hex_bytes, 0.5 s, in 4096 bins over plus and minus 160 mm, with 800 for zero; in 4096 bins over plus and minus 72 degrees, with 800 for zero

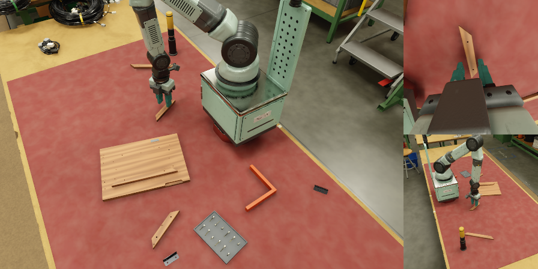R -170 880 951, 0 100 0, -87 0 49, 34. Camera 1690, -1 76 65, 100 1 0

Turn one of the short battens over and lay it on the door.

8527F197B800800800A3A
